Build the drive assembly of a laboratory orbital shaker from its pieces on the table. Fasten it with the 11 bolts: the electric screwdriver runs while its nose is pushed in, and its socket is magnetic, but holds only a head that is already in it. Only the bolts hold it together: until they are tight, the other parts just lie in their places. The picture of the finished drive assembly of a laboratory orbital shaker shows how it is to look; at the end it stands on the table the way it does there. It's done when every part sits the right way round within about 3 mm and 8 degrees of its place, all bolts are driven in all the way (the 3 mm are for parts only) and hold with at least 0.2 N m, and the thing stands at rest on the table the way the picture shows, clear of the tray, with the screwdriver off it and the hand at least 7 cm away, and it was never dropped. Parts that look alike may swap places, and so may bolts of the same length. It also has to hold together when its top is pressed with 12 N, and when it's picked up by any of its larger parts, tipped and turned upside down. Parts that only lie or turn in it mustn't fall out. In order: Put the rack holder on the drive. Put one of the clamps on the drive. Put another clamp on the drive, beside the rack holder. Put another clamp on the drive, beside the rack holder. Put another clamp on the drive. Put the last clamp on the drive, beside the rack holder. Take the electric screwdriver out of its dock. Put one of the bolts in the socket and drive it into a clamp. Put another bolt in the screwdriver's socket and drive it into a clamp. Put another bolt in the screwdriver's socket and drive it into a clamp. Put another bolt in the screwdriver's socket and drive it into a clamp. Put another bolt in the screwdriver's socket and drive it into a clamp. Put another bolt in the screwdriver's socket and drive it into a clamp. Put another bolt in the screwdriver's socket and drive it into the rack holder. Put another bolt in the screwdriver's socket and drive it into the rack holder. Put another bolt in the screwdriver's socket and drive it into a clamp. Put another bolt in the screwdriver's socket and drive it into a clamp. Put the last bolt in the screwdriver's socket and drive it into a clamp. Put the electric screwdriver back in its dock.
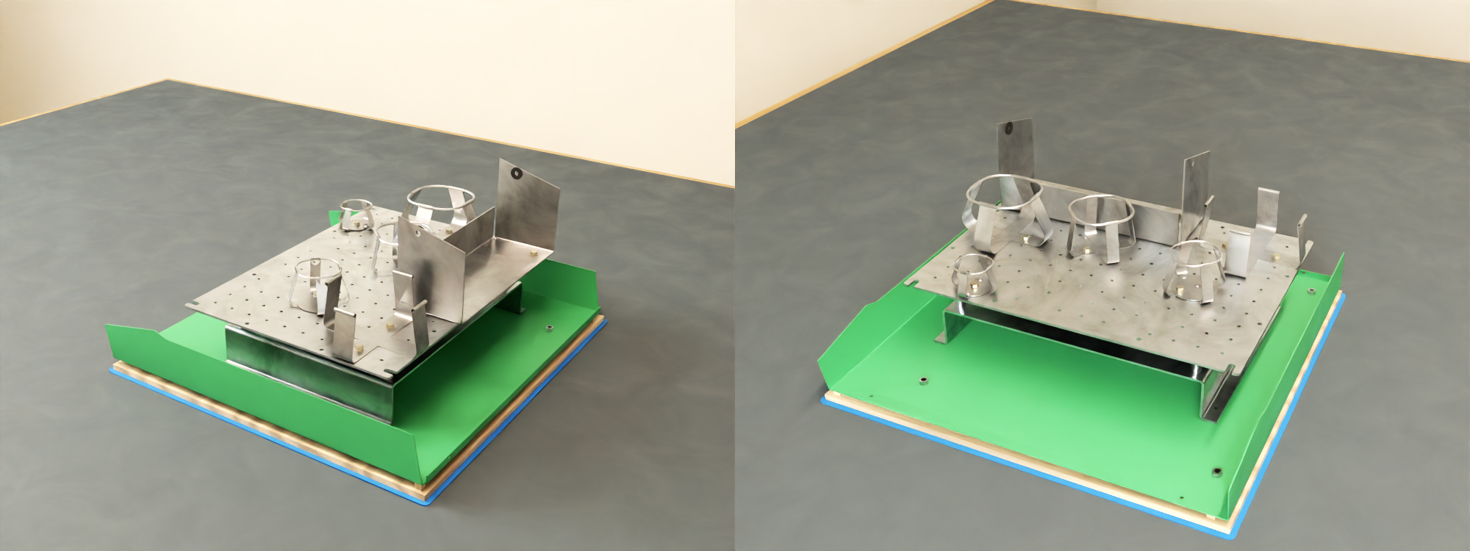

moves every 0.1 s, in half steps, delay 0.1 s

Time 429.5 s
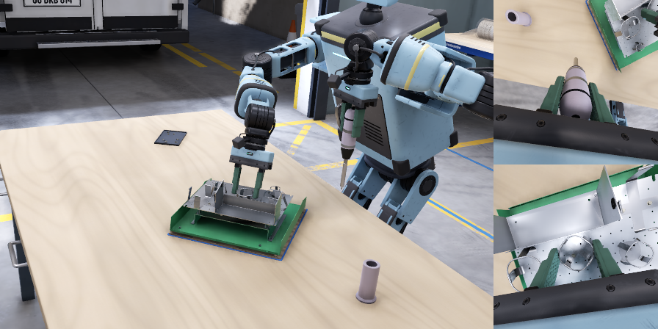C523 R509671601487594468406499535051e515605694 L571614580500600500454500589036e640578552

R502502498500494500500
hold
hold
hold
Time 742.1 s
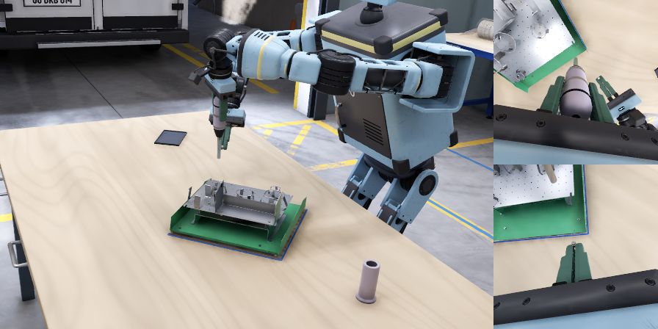C523 R491665671492579440402503518002e502603779 L488625640504596527456478587036e558582603

L496488559518502498500
L499498540512500498500
L501504526508500499500
L502514512
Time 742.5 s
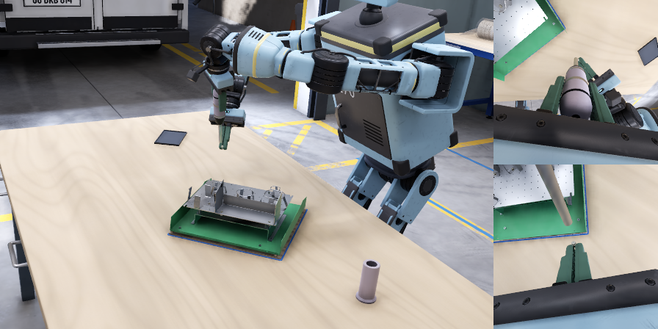C523 R491664671491579440402503518002e502603779 L488623652506592538456468584036e557583607

L501512506
L500506502
hold
hold
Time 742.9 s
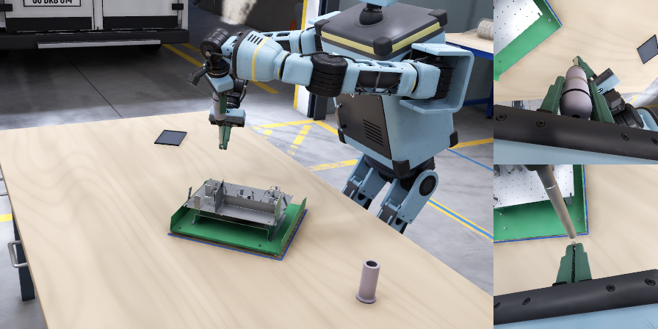C523 R491665671491579440402503518002e502604779 L488625654506592539456468584036e556584607

hold
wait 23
L502500502
L504504503
L504506503
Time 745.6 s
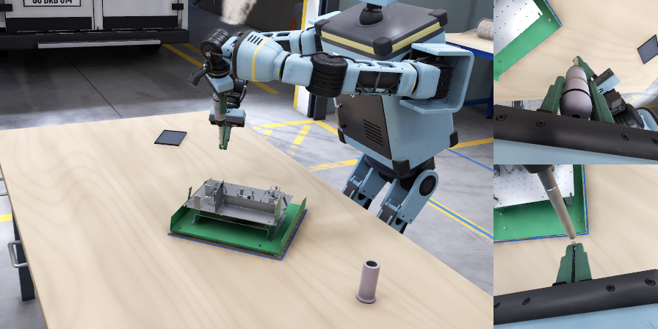C523 R491665671492579440402503518002e502604779 L488626654506592539456468584036e557585606

L504506503
L503506504
L503504504
L501502504
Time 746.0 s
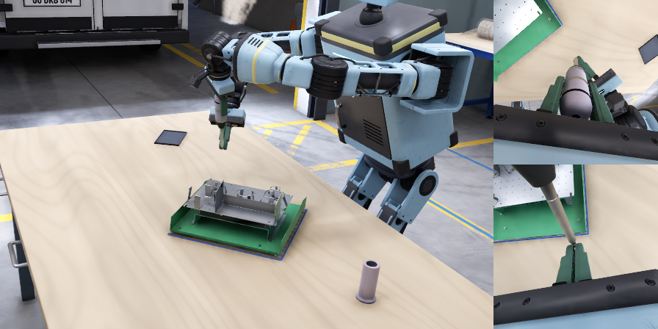C523 R491665671492579440402503518002e502604779 L489628655506592539456468584036e557586606

L501502504
L503502504
L503500504
R500498500
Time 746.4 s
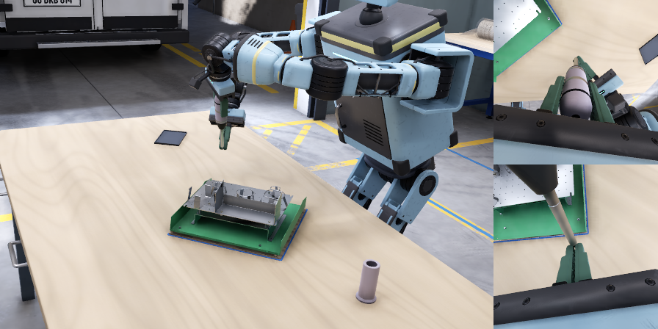C523 R491665671492579440402503518002e502604779 L489628655506592538456468584036e557586606

hold
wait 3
L500500500
L500502502
L500506502
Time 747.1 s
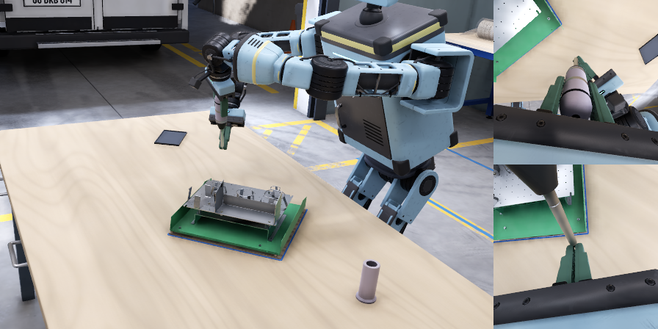C523 R491665671492580440402503518002e502603779 L489628655506592539456468584036e557586606

L501508504
L501508504
L501508504
hold
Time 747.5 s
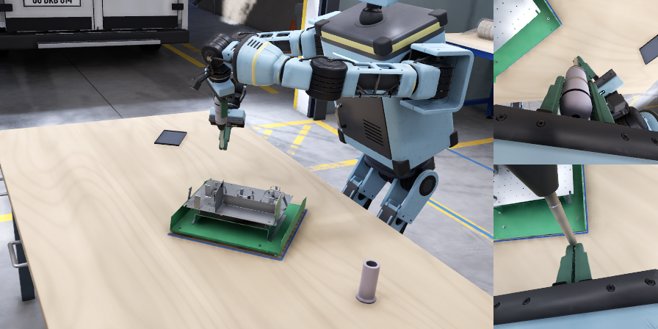C523 R491665671492580441402503518002e502604779 L489629656506592539456468584036e557587606

L503506504
L503506506
hold
L501504504
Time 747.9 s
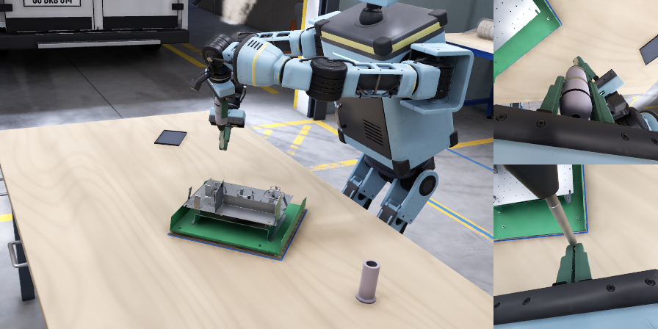C523 R491665671492580441402503518002e502604779 L489630656506592538456468584036e557587606

L500500502
L500498502
L500496500
L500494498
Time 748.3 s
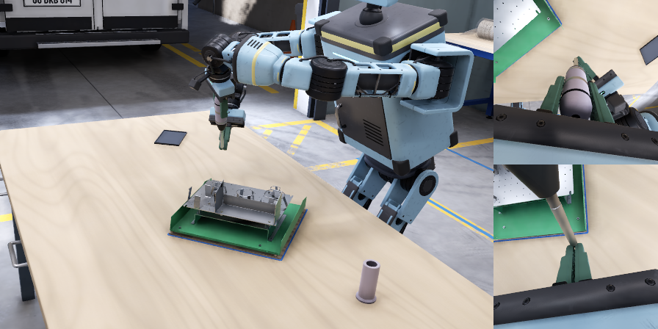C523 R491665671492580440402503518002e502604779 L489629656506592538456468584036e557587606

hold
R502498500498500500500
hold
hold
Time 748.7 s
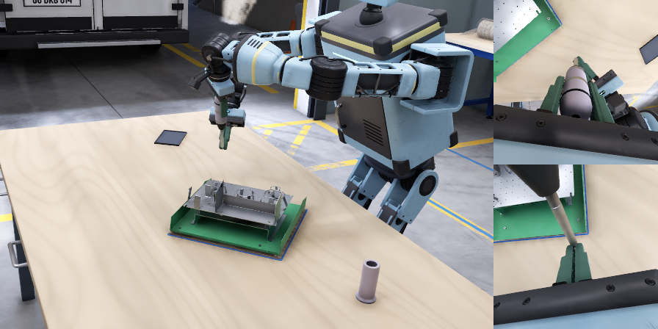C523 R491665671491579440402503518002e502604779 L489629655507592538456468584036e557586606

hold
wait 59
R500500498500500500515
R500500498500500500510
hold
